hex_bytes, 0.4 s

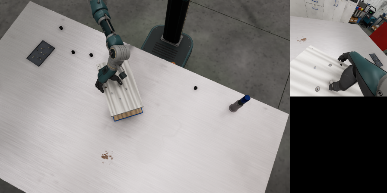R -163 1145 421, 18 97 -18, -94 12 -32, 82, tips 15 -2 124, 23 95 125, 6 95 125, -10 43 56, -22 41 51. Base. Camera 1310, 1 95 31, 100 -1 0

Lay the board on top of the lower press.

8247E680A8077FF7F54D7800800800800800800800800800800800800800800800800800800
